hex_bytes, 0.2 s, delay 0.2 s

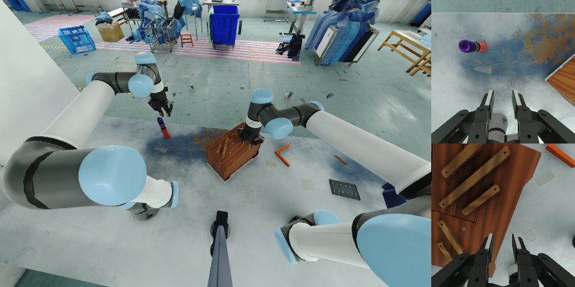R 168 599 457, -1 100 -1, 84 1 -54, 30. L -282 534 615, 0 100 0, 99 0 -14, 30. Camera 856, 0 80 60, 100 0 0

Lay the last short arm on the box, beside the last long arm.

97899A82480A80198AA54800802800800800800A55
